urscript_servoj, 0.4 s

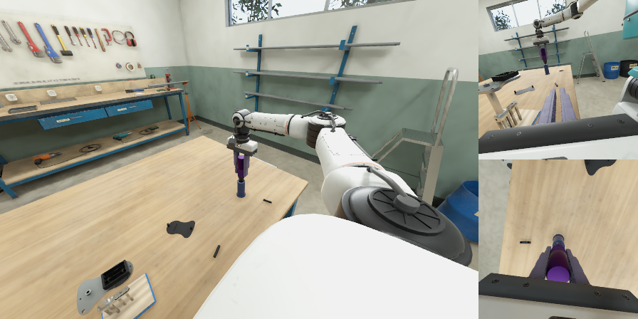R joints 88 74 -94 69 -88 84 -95, 449 -581 149, 0 0 -100, 100 0 0, 37. L joints 12 40 -46 99 -54 48 -98, 341 -9 99, 0 -99 -13, -100 0 0, 11. Torso joints 381. Base. Head -56 33. Camera 120 -74 610, 47 -70 -54, -83 -56 0
servoj([1.5316, 1.2868, -1.6429, 1.1994, -1.5421, 1.4642, -1.6592]) # right
rq_move(182) # right
servoj([0.2036, 0.7002, -0.8063, 1.7309, -0.9379, 0.8383, -1.7119]) # left
rq_move(232) # left
set_torso([0.381])
set_base([0.000, 0.000, 0.0000])
set_head([-0.9768, 0.5742])

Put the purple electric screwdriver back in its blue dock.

servoj([1.5046, 1.2837, -1.6465, 1.1926, -1.5327, 1.4338, -1.6642]) # right
rq_move(255) # right
servoj([0.2026, 0.7003, -0.8055, 1.7307, -0.9370, 0.8391, -1.7134]) # left
set_base([0.000, 0.000, -0.0003])
set_head([-0.9745, 0.5746])
